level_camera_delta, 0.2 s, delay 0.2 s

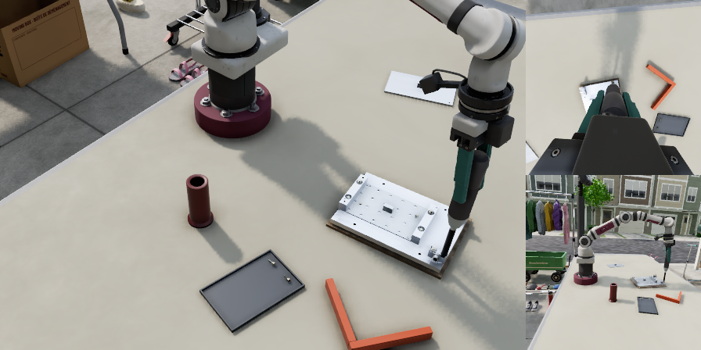R 316 626 634, 9 99 -11, -76 0 -65, 33. Camera 821, 1 69 72, 100 -1 0

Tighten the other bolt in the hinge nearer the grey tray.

R500505500500500499467
